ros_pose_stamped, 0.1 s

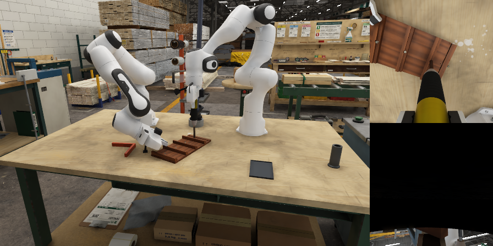R 426 -69 40, -34 79 -51, -92 -40 -2, 0. L 283 52 215, -1 0 -100, -100 0 1, 35. Camera 1548 340 538, -92 -25 -31, -25 97 -2
right_pose: {position: {x: 0.4260, y: -0.0694, z: 0.0397}, orientation: {x: -0.729, y: 0.472, z: 0.411, w: 0.276}}
right_gripper: {position: 0.0000}
left_pose: {position: {x: 0.2829, y: 0.0525, z: 0.2153}, orientation: {x: 0.708, y: -0.706, z: -0.003, w: 0.003}}
left_gripper: {position: 0.0354}

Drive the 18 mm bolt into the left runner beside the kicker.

right_pose: {position: {x: 0.4252, y: -0.0696, z: 0.0346}, orientation: {x: -0.726, y: 0.474, z: 0.417, w: 0.274}}
left_pose: {position: {x: 0.2825, y: 0.0534, z: 0.2109}, orientation: {x: 0.708, y: -0.707, z: -0.002, w: 0.000}}
left_gripper: {position: 0.0275}
